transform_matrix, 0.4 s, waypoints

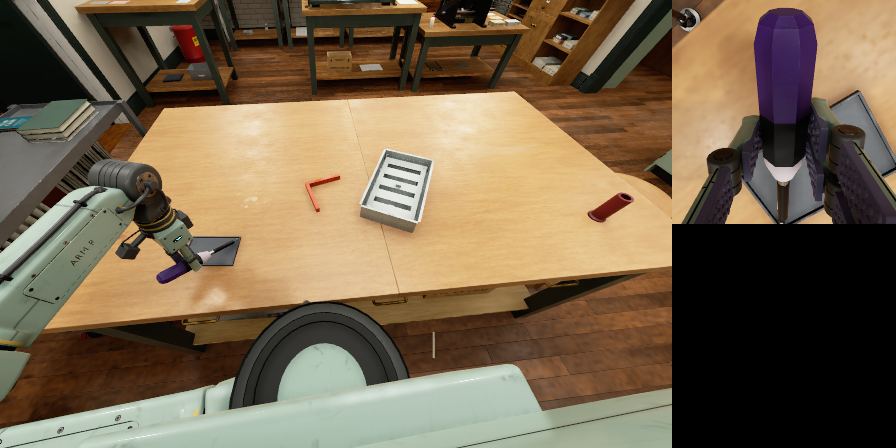R 532 318 833, -9 8 -99, 65 76 0, 30. Base. Head -8 54. Camera 229 -10 1341, 58 -8 -81, -14 -99 0
matrix: -0.756 0.648 -0.087 0.532 0.644 0.761 0.078 0.318 0.117 0.003 -0.993 0.833; gripper: 0.030
base: 0.000 0.000 0.000
head: -0.138 0.942

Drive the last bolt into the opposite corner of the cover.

matrix: -0.757 0.648 -0.086 0.532 0.643 0.762 0.078 0.316 0.116 0.003 -0.993 0.830; gripper: 0.000
base: 0.000 0.000 -0.001
